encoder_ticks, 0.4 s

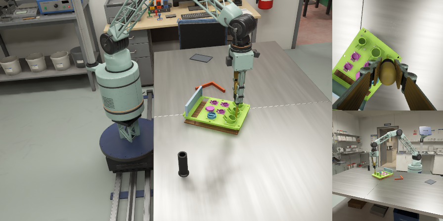R joints 100 43 76 1 60 133, -119 -897 947, 1 0 -100, -80 -60 -1, 34. Torso joints 6. Base. Camera -1257 -1310 1708, 66 49 -57, 55 -83 -9
3181,2539,2917,2054,2736,3566,34,6,0,0,2048

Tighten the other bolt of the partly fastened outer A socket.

3181,2537,2912,2053,2745,3553,25,6,0,0,2048
